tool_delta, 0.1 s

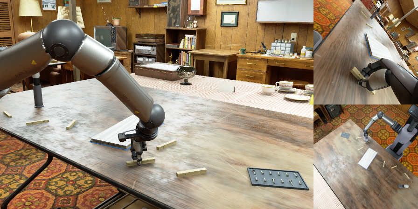R -54 424 850, 0 100 1, -33 -1 94, 7, tips 12 29 105, 20 48 105, 5 49 105, -9 35 48. Base. Camera 438, 0 27 96, 100 -1 0

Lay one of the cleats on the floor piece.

R502508483501500494493t501512496i499494498m500494497r500500499
